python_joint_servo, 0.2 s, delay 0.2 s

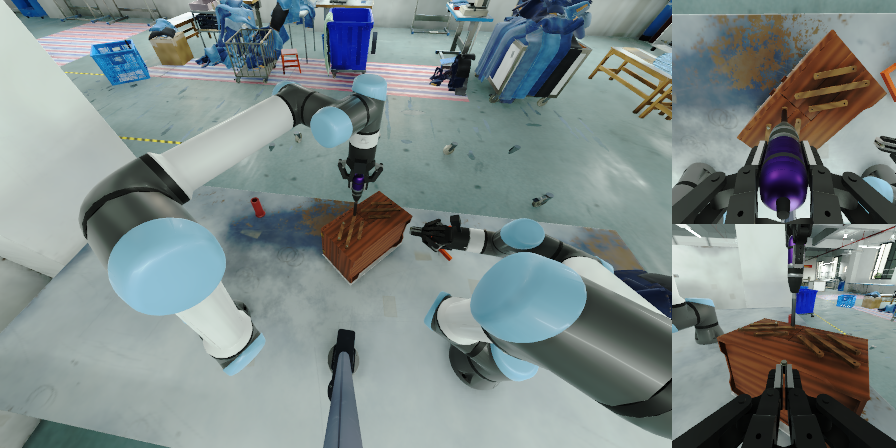R joints -31 -17 139 56 22 22, 387 -199 234, 18 97 -15, 98 -18 0, 2. L joints 32 8 79 86 90 32, 451 19 365, -1 1 -100, 0 -100 -1, 36. Camera -87 11 856, 60 9 -80, 15 -99 0
right.servo_j([-0.536, -0.292, 2.425, 0.983, 0.393, 0.389])
right.gripper.move(0.002)
left.servo_j([0.560, 0.131, 1.384, 1.504, 1.578, 0.560])
left.gripper.move(0.036)

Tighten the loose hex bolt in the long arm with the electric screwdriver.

right.gripper.move(0.001)
left.servo_j([0.559, 0.131, 1.400, 1.517, 1.576, 0.559])
left.gripper.move(0.026)
